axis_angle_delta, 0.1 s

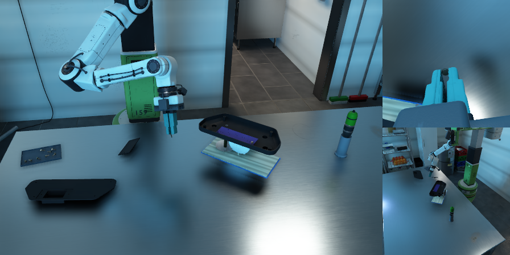R 722 108 163, 45 4 -89, -46 -85 -27, 8. Base. Camera 1738 37 844, -83 11 -55, 13 99 0

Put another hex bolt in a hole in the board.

position: -1.2 5.5 0.5; rotation: -0.49 0.18 0.85 11.5; gripper: 0.7
base: 0.0 0.0 0.0
